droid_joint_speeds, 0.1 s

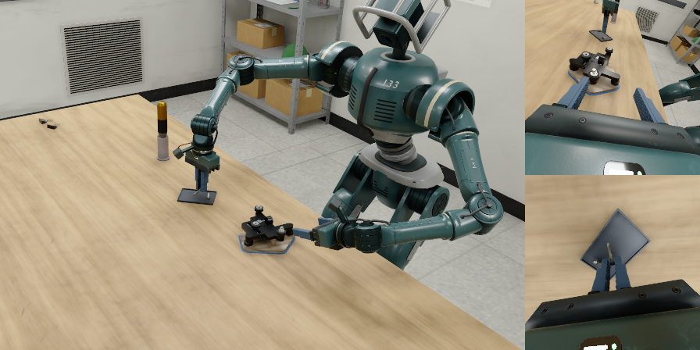R joints 83 45 -102 79 -92 71 -154, 532 -286 37, 3 1 -100, 16 -99 -1, 11. L joints 39 50 -52 88 -51 62 -84, 462 140 98, 0 -93 -37, -100 0 0, 80. Torso joints 355. Base. Camera 1401 1041 948, -57 -67 -48, -78 62 6

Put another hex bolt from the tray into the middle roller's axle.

[0.04, -0.41, 0.06, -0.50, 0.36, 0.51, 0.38, 1.00, 0.00, 0.00, 0.00, 0.01, 0.00, 0.00, 0.00, 0.27, 0.000, 0.000, 0.000, 0.00]
